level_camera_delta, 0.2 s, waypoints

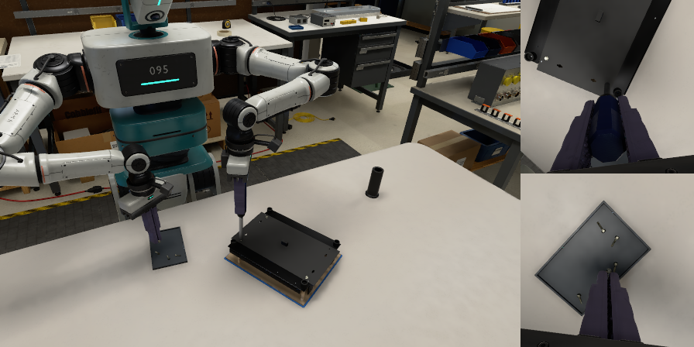R -282 729 732, 5 100 -3, -58 0 -81, 2. L -39 602 730, 0 100 -1, -8 -1 -100, 29. Base. Camera 782, 1 57 82, 100 -2 0

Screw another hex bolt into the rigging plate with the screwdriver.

R500492484497482496498 L501506501501500500471 B500500500
